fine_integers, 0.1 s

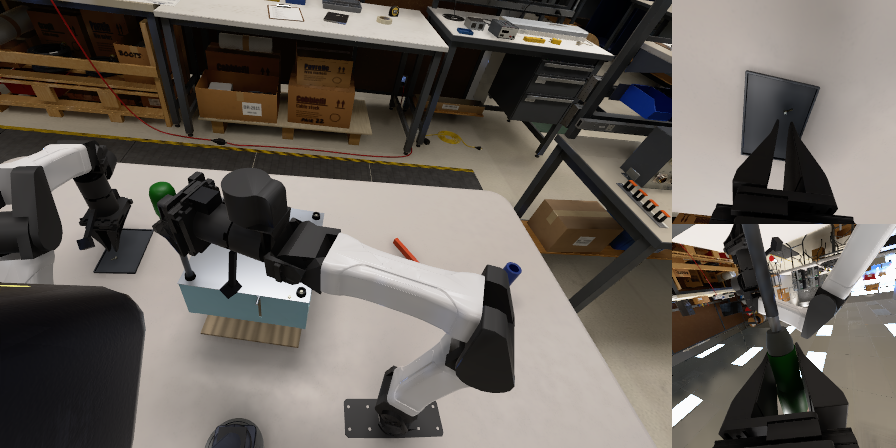R 250 120 1095, 42 90 -9, -91 42 -2, 29. L 430 370 804, 1 0 -100, -4 100 0, 14. Camera -126 -86 1497, 70 -11 -71, -4 -99 12
24993,11960,109470,-9426,14520,8403,2912,43029,37044,80429,-681,31356,25,1409

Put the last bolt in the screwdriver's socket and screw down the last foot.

24988,11948,109469,-9428,14522,8407,1912,43121,37083,80493,-6171,30754,13,1446
